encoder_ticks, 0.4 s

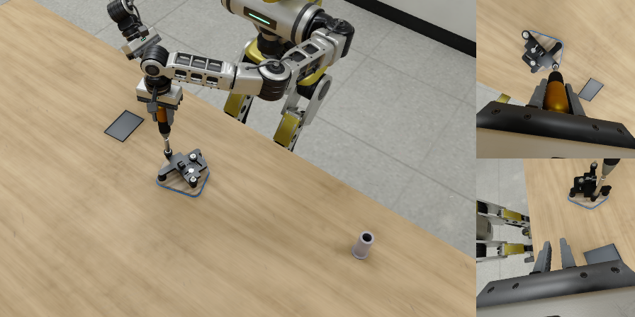R joints 89 80 -87 122 -59 67 -54, 350 -204 175, 1 62 -78, 100 -1 1, 18. L joints 98 -1 -84 57 -86 99 -102, 511 -34 214, 1 0 -100, 34 -94 0, 34. Torso joints 335. Base. Camera 1108 648 1228, -49 -34 -80, -60 80 2
3063,2957,1057,3435,1380,2806,1438,18,3166,2038,1094,2695,1064,3179,892,34,335,0,0,2048

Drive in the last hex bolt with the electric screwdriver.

3062,2958,1056,3436,1381,2803,1435,18,3198,2062,1110,2687,1080,3213,867,23,335,0,0,2048
